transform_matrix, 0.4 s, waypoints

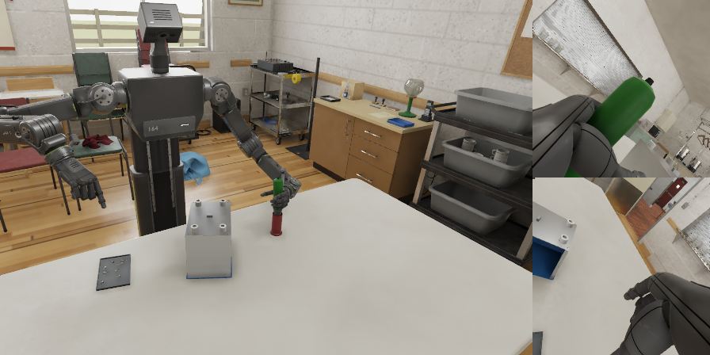R 453 -330 317, 0 0 -100, 82 57 0, 61, tips 13 -10 103, 13 89 104, 5 37 63, -8 34 55, -18 33 50. L 430 248 168, -1 -100 6, -97 0 -23, 59, tips 13 -7 105, 17 -87 105, 4 -70 105, -10 -71 102, -23 -65 92. Base. Camera 1346 -381 791, -75 50 -44, 53 84 5
right matrix: -0.574 0.819 -0.003 0.453 0.819 0.574 0.000 -0.330 0.002 -0.003 -1.000 0.317; gripper: 0.061; thumb: 0.013 -0.010 0.103; index: 0.013 0.089 0.104; middle: 0.005 0.037 0.063; ring: -0.008 0.034 0.055; little: -0.018 0.033 0.050
left matrix: -0.229 -0.973 -0.009 0.430 0.058 -0.004 -0.998 0.248 0.972 -0.229 0.057 0.168; gripper: 0.059; thumb: 0.013 -0.007 0.105; index: 0.017 -0.087 0.105; middle: 0.004 -0.070 0.105; ring: -0.010 -0.071 0.102; little: -0.023 -0.065 0.092
base: 0.000 0.000 0.000

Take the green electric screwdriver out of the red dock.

right matrix: -0.574 0.819 -0.003 0.453 0.819 0.574 0.001 -0.330 0.002 -0.002 -1.000 0.317; thumb: 0.013 -0.010 0.104; index: 0.014 0.089 0.104; middle: 0.005 0.036 0.063
left gripper: 0.050; thumb: 0.013 -0.013 0.105; middle: 0.004 -0.063 0.105; ring: -0.010 -0.063 0.102; little: -0.023 -0.058 0.092
